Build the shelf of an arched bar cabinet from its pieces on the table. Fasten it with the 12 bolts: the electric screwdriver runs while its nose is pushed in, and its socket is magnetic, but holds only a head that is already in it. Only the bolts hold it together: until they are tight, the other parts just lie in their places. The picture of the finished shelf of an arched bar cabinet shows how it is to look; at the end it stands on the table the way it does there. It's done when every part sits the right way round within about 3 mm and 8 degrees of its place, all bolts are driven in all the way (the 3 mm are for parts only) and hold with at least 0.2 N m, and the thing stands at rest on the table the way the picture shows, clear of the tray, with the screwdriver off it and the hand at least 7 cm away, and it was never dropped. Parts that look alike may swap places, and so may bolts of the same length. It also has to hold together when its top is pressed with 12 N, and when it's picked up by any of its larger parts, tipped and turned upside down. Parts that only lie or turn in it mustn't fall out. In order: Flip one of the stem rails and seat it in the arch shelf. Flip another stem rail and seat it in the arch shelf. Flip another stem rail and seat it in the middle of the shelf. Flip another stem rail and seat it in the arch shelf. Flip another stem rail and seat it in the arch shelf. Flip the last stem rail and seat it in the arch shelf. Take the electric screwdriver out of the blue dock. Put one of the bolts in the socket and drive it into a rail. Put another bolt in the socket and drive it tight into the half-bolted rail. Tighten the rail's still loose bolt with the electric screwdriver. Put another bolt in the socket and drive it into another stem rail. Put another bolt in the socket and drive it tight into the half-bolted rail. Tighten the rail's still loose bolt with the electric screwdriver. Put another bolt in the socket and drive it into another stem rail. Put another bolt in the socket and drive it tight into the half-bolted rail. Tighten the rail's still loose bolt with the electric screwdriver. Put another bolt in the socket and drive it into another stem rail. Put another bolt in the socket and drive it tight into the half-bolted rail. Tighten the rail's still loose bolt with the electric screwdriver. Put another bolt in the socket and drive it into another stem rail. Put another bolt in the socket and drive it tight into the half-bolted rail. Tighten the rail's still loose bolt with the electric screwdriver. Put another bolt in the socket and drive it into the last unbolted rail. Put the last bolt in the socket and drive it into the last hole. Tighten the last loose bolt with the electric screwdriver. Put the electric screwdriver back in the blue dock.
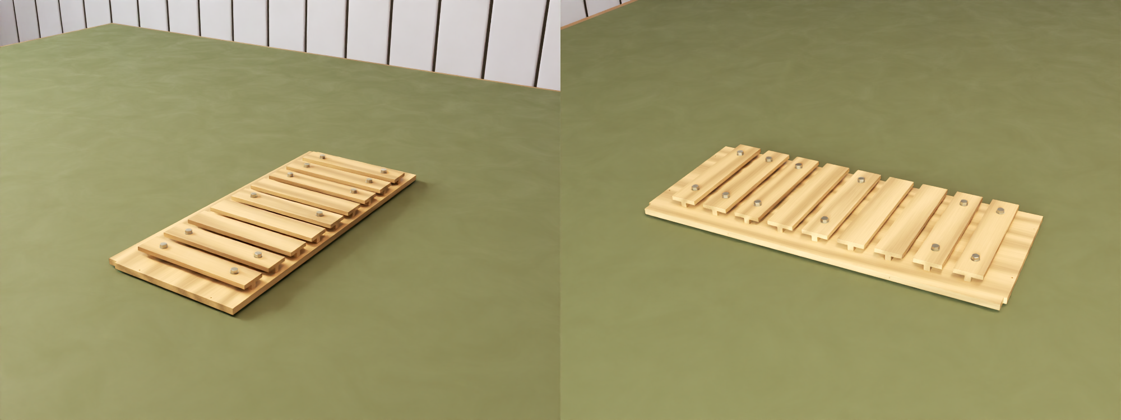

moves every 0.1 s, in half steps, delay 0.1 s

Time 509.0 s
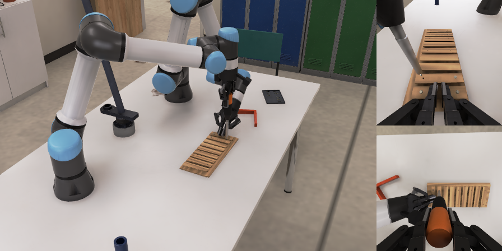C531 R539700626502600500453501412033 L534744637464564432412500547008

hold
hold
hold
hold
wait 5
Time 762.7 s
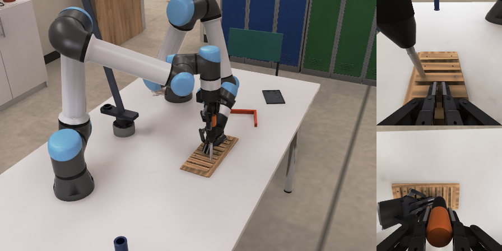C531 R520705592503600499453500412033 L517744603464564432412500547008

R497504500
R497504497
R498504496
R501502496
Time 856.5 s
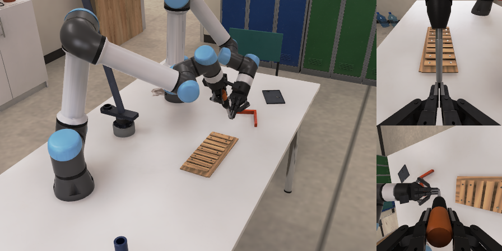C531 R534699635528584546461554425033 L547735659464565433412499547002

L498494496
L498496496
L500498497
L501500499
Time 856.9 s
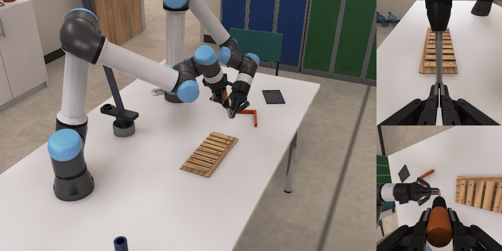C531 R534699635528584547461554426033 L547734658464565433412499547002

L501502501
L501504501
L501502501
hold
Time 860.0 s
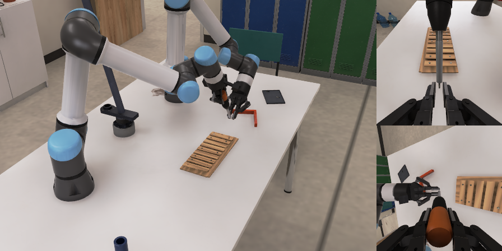C531 R534700635528584546461554426033 L547735659464565433412499547014

hold
hold
hold
hold
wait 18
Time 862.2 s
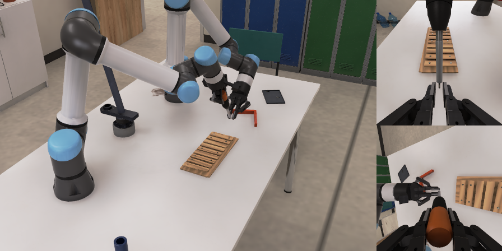C531 R535699635528584546461554426033 L547735659464565433412499547014

hold
hold
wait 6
R500496497 L500500503
R498492496 L503498505
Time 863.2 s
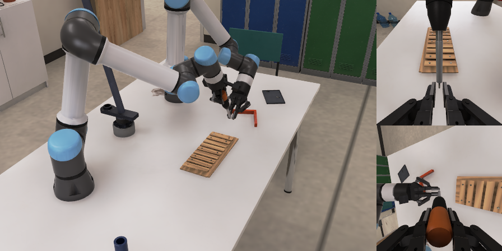C531 R534699635528584546461554426033 L547735659464565433412499547014

R497488492 L505496507
R493484483497500500500 L501494501
R488484468492502503500 L495496490501502499500
R482484451485502505500 L487500475504504498495
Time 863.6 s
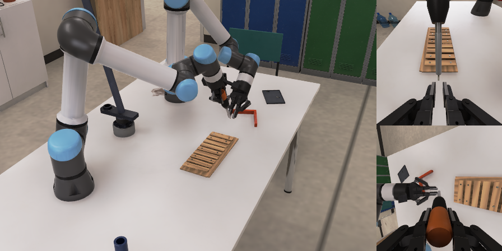C531 R533697633528585545460553425033 L547734659464565433412499547014

R476488430479502508500 L476504457507504498500
R472490411474502511500 L467506441507504498500
R468492398471502514500 L461508430505504497500
R465492396467502516500 L460508424504502496500
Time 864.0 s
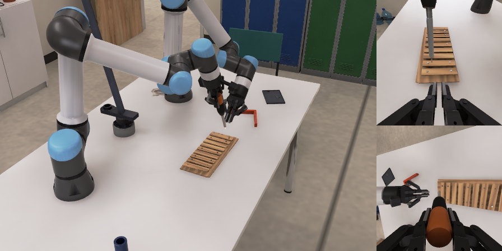C531 R528695616522593530456537418033 L542735649462569438414498550008

R466492394468500517500 L459506423503500497500
R468496398470498519500 L457508422500500497500
R471504410473498518500 L459508420
R476512428477498514500 L457508422
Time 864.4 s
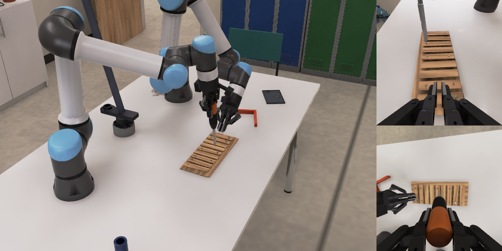C531 R520694594510599509453513413033 L533737632463571440414499552008

R484518448485498511500 L456510420496498499500
R491520471491500508500 L457510419496496499500
R496518486 L457508419493494502500
R500512497 L456506420492494503500
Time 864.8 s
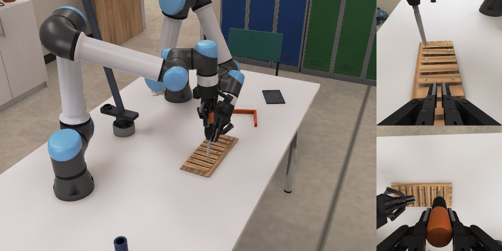C531 R517698585503600499453501412033 L523739614464570439414500550008

R501506501 L461508427492496503500
L467512435492496503500
L475516450493496505500
L483516466495496503500
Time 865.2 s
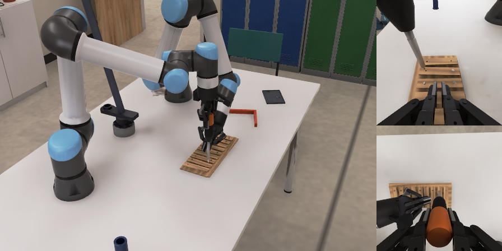C531 R517700585503600499453500412033 L515741600464567435412500548008

L491518484
L497518495
L499514499
L500510500499500501500
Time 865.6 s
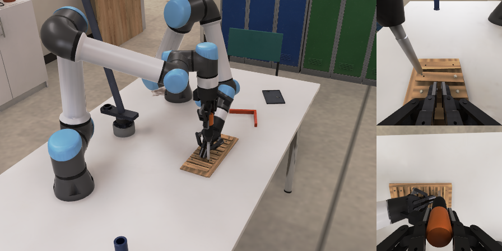C531 R517700585503600499453500412033 L513744596464565433412500547008

L500512500
hold
L499512499
hold
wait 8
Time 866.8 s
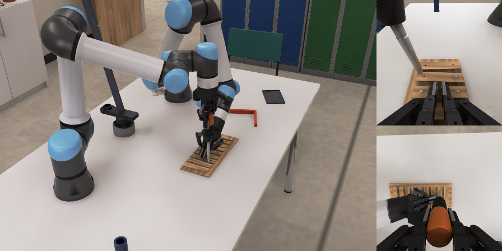C531 R517700585503600499453500412033 L513744596464564432412500547008

hold
hold
hold
hold
hold
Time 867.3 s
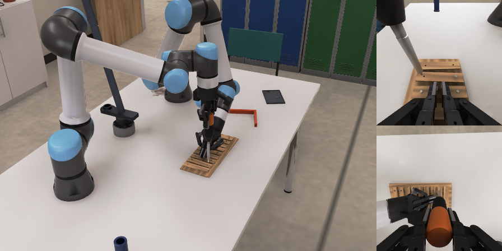C531 R517700585503600499453500412033 L513744596464564432412500547008

hold
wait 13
L499514499
R499500499
R499504499 L499516499
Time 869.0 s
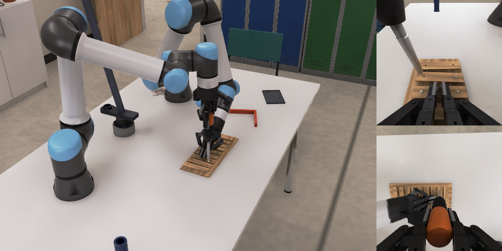C531 R517700585503600499453500412033 L513744596464564432412500547008

R499508499
R497510497
R497508497
R499506499
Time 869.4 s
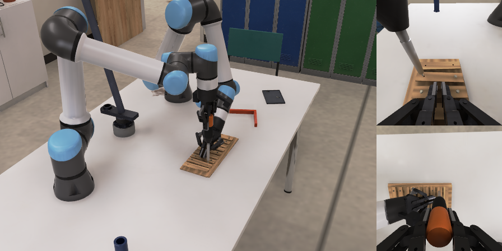C531 R517702584503600499453500412033 L513744596464564432412500547008

R500506500
R500506500
R500504500
R500502500
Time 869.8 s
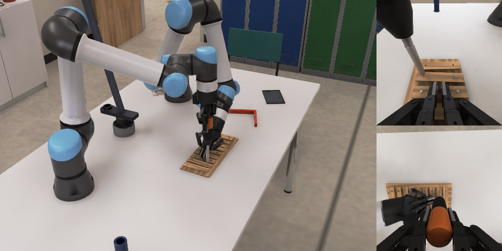C531 R517703584503600499453500412033 L513744596464564432412500547008

R500502500
hold
hold
hold
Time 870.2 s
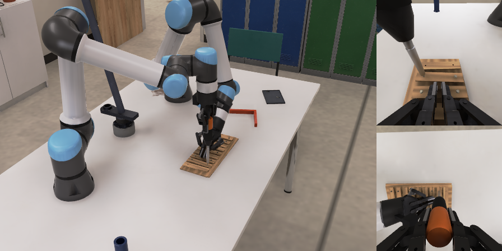C531 R517704584503600499453500412033 L513744596464564432412500547008

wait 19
R500500500
R500502500
R501502501
hold
R500500503
R500502503
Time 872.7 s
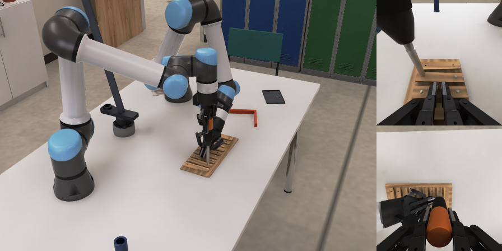C531 R517705584503600499453500412033 L513744596464564432412500547008

R501502501
R501502501
R500502500
R500504500
